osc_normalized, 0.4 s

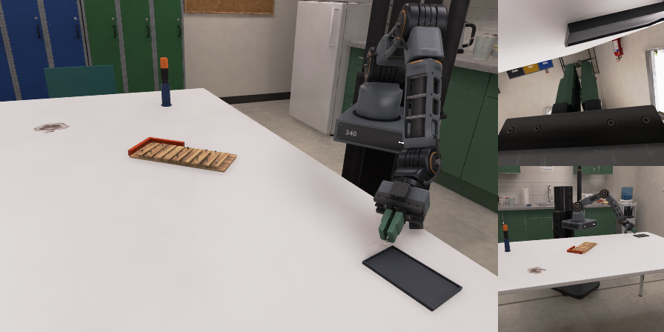R 666 163 53, 86 -11 -51, 18 98 9, 6. Base. Camera 1357 215 469, -80 -43 -41, -49 87 3

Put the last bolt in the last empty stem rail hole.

[-0.169, -0.359, 0.098, 0.414, -0.030, -0.589, 1.00, 0.000, 0.000, 0.000]
